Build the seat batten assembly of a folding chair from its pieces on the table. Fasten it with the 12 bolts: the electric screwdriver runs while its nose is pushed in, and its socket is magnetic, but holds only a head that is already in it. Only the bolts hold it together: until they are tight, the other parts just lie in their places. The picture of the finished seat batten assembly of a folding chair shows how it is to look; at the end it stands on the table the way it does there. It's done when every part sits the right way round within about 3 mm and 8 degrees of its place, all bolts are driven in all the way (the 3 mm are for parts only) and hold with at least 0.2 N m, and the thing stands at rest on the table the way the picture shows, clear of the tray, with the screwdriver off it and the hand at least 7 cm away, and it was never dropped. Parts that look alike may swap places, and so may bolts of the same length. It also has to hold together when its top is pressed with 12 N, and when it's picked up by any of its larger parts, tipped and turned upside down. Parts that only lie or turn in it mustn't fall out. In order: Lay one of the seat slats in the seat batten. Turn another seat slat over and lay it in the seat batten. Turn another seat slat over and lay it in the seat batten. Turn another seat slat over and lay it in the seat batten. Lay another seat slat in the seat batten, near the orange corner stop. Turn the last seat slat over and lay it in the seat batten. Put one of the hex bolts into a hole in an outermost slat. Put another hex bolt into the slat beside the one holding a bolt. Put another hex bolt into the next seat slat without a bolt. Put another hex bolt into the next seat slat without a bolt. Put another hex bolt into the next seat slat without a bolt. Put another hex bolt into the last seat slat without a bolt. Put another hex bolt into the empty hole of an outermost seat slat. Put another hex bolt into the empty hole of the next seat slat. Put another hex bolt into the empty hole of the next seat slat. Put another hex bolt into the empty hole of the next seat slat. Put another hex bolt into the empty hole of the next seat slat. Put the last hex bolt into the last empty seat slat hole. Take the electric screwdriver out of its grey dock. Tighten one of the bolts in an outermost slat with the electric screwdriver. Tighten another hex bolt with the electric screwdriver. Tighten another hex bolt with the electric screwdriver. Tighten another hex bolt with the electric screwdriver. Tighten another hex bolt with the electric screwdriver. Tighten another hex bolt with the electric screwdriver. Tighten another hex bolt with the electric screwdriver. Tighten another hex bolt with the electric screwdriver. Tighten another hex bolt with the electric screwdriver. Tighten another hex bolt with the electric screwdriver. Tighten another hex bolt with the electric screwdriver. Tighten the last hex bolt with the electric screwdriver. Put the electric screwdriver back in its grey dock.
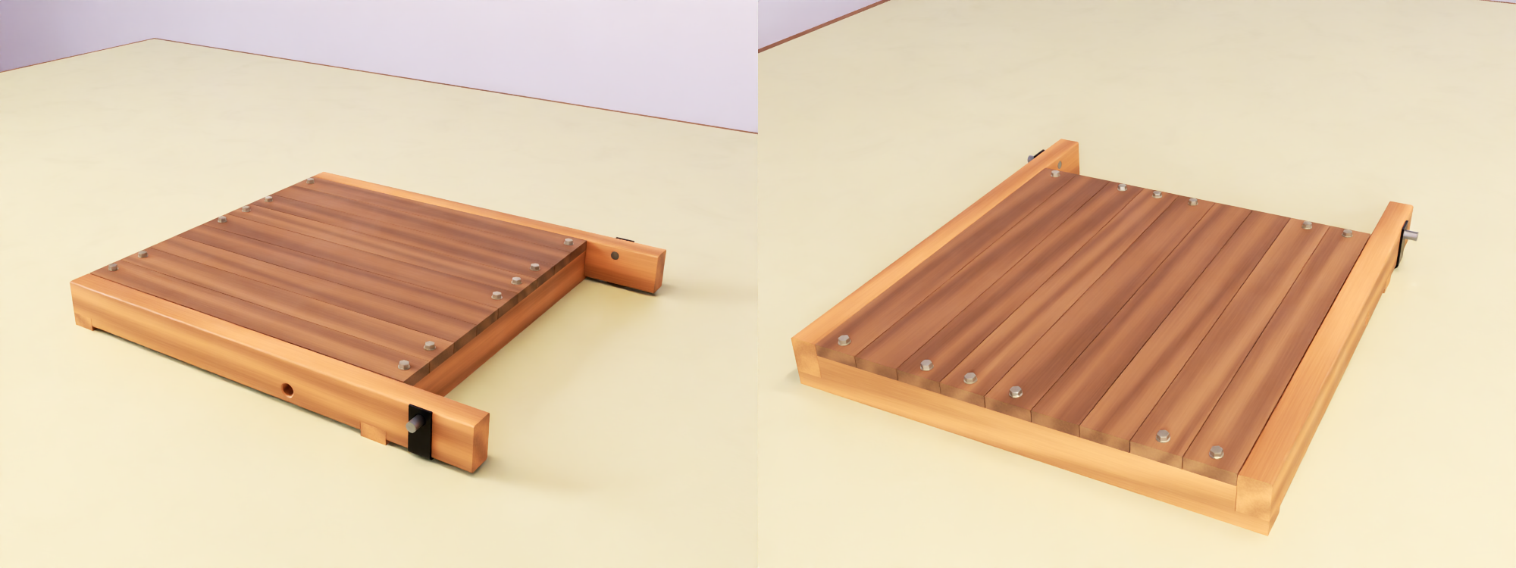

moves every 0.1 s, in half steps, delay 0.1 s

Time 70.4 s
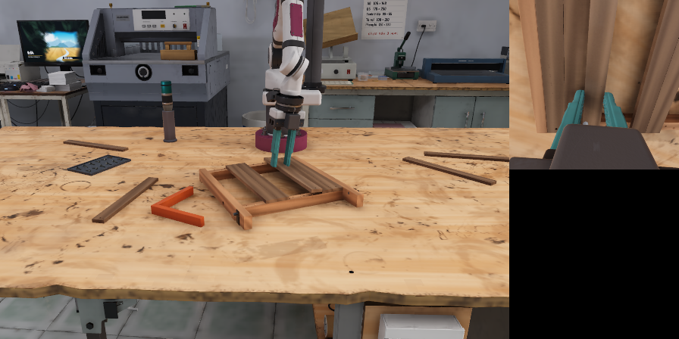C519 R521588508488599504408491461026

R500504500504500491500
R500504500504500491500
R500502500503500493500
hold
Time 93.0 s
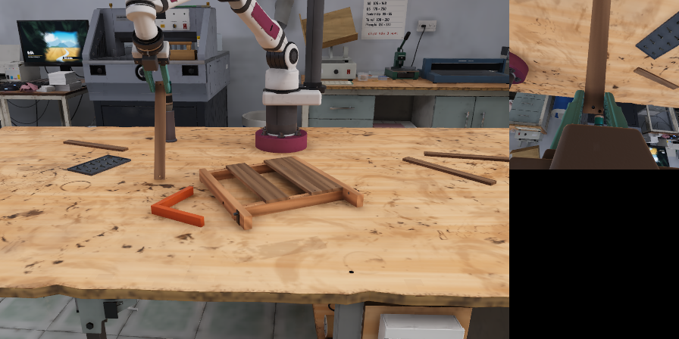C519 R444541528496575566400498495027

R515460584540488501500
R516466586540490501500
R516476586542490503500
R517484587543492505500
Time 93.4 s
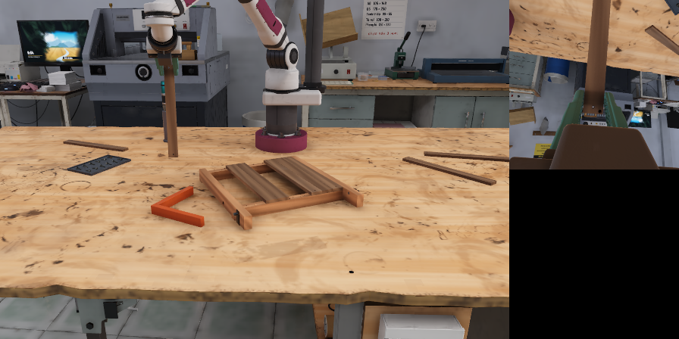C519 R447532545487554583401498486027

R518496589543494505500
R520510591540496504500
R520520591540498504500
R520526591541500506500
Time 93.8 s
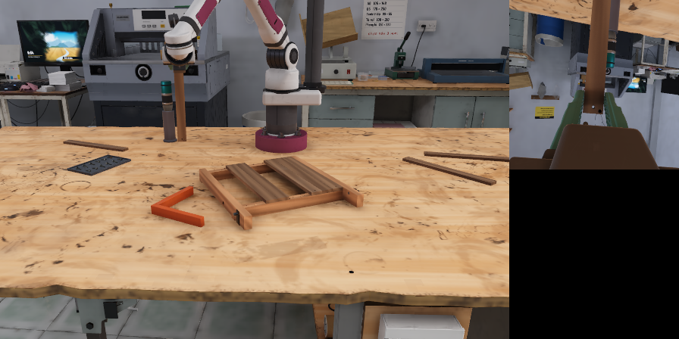C519 R450531564481527594402498480027

R521530562538500505500
R522534505538502505500
R522536452531502505500
R523538421520502502500
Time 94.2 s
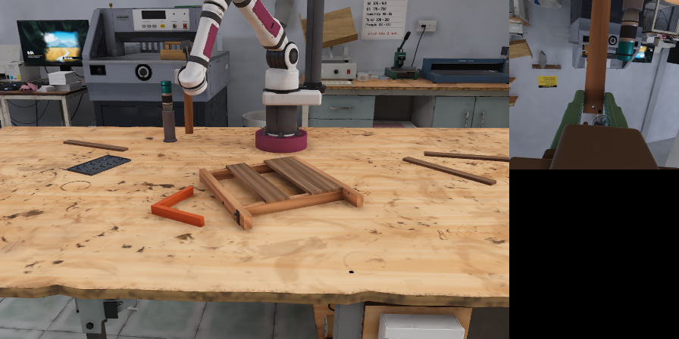C519 R454537575479498598402499479027

R521540410503500498500
R519542407486500497500
R517542415473500493500
R514538431464500491500
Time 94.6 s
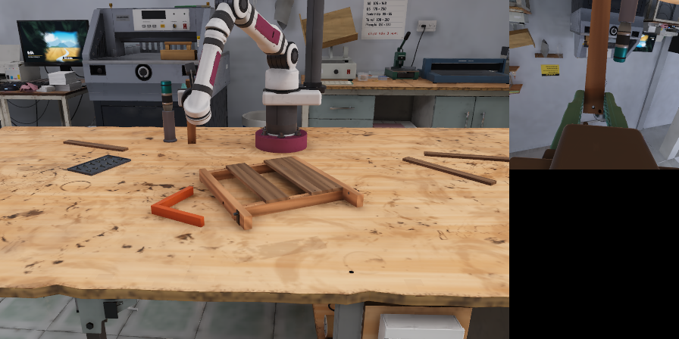C519 R458545557480494598402499480027

R511534444462500490500
R509532453460500491500
R509534457460500491500
R509534460460500491500
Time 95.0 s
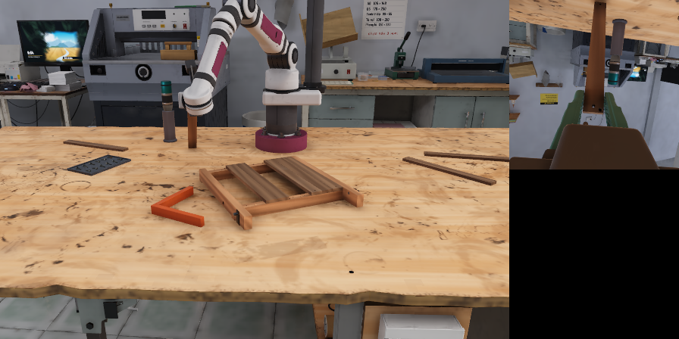C519 R461553544480520596402499480027

R506532464460500491500
R507534465458500492500
R507534468458500492500
R507536468460500491500
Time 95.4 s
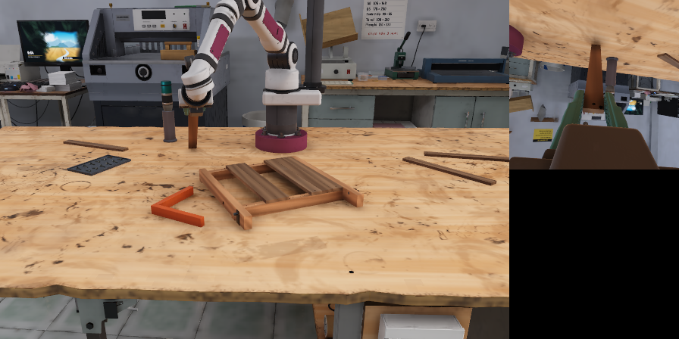C519 R463560536482547586402499480027

R505536469460500491500
R506538471460500491500
R505540474458500492500
R505540474458500492500
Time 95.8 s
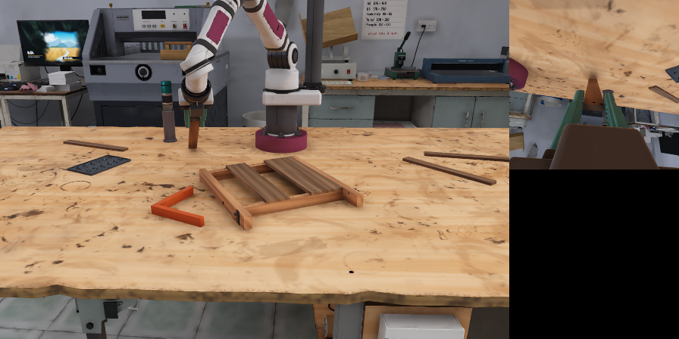C519 R464567530485570570402499480027

R504540476459500490500
R504542479459500490500
R505544481460500491500
R503544482460500491500
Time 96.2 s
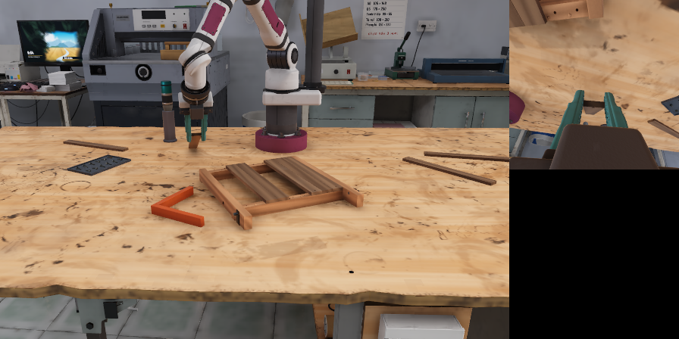C519 R465576525490588546402500480027

R501544483458500492500
R503546486458500492500
R503546489461500493500
R501546490465500493500
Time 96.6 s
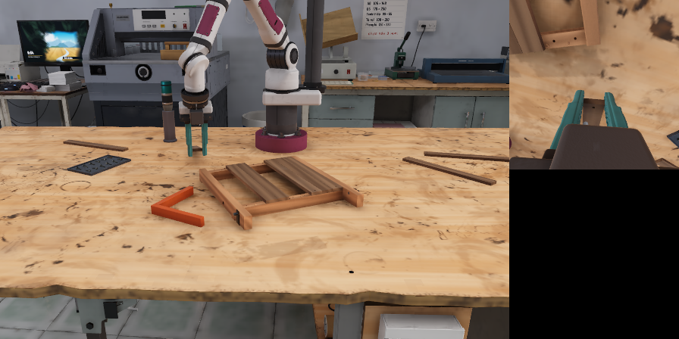C519 R466586521496598519402500481027

R500544493474500495500
R500538496485500498500
R499526498
R500514500
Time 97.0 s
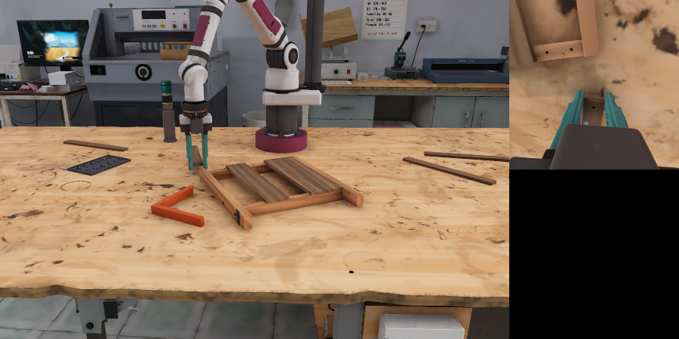C519 R466595520500600501402500481027

hold
hold
hold
R502500499500500500513
hold
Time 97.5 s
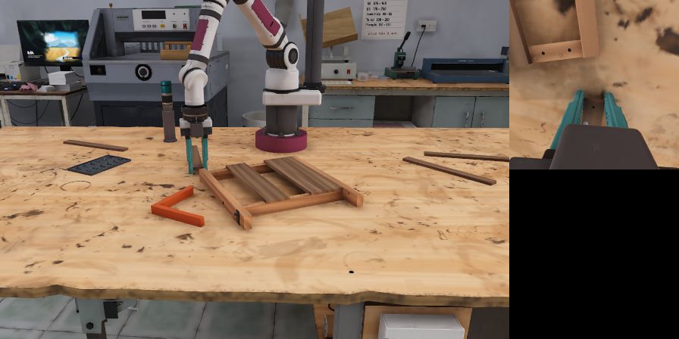C519 R466597520500600500402500481027

hold
hold
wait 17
R497496511
R495492526
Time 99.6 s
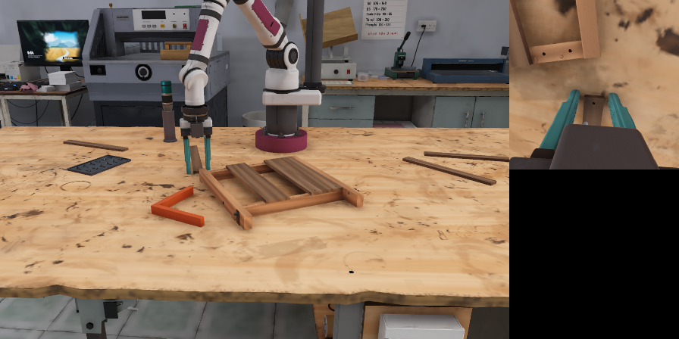C519 R466597520500600500402500481040

R491490547
R487492568
R483496585
R483498592
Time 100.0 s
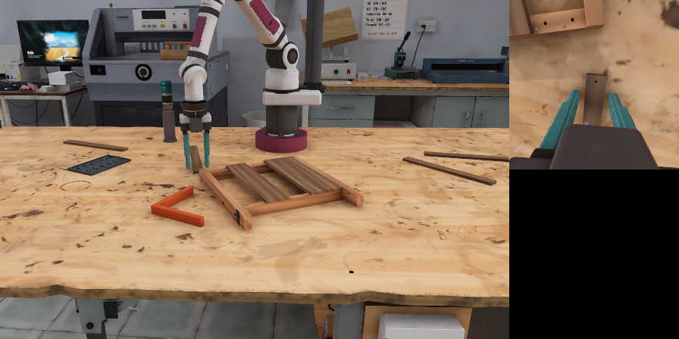C519 R464595529500600500402500481040

R482500595
R482500595
R482500590
R483502585
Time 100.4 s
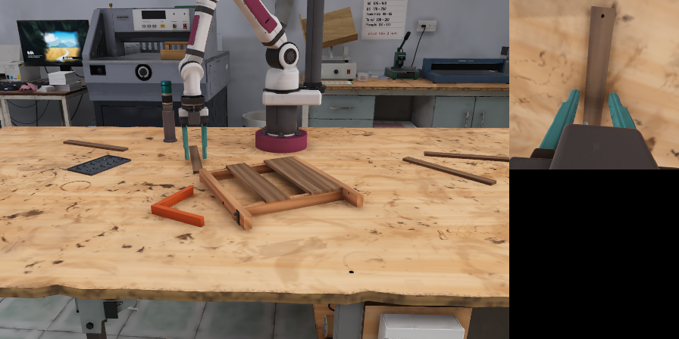C519 R461595548500600499402500481040

R487504571
R491506552
R495506531
R497502514503500501494
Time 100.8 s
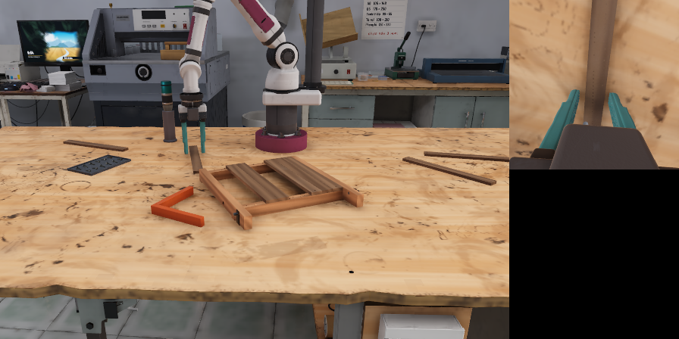C519 R458596562500600499402500481040

hold
R500500500500500500494
R500500500500500500500
R500500500500500500494
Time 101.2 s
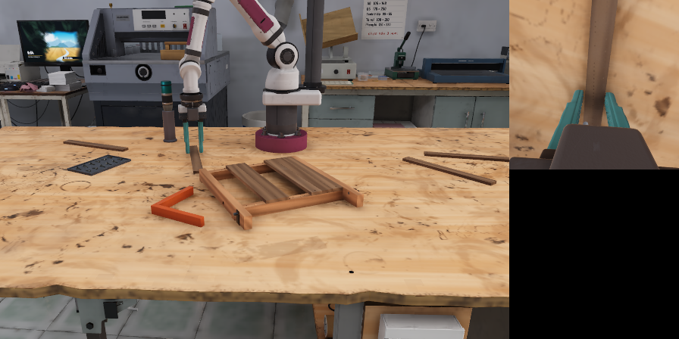C519 R458596564500600500402500481030

hold
R500500500500500500494
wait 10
R500498500
R500482500
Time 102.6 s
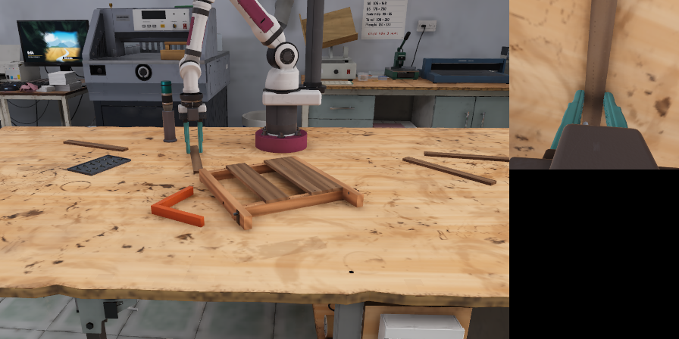C519 R458596564500600500402500481026

R501460497
R511440487
R526430473500498500500
R548448452500496500500
